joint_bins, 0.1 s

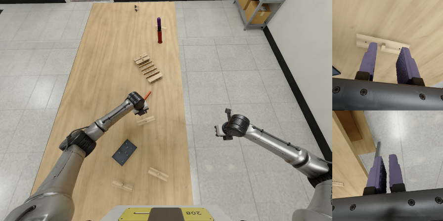R joints 24 62 -55 125 54 -84 55, 341 -301 949, 1 1 -100, 0 -100 -1, 9. L joints 38 26 -60 82 46 -84 -109, 506 164 852, -1 -1 -100, 44 -90 1, 34. Torso joints 488. Base. Head 0 69. Camera 216 0 1612, 37 0 -93, 0 -100 0

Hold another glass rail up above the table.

128 128 128 128 128 128 128 26 125 129 126 131 126 129 129 91 128 128 128 128 128 128
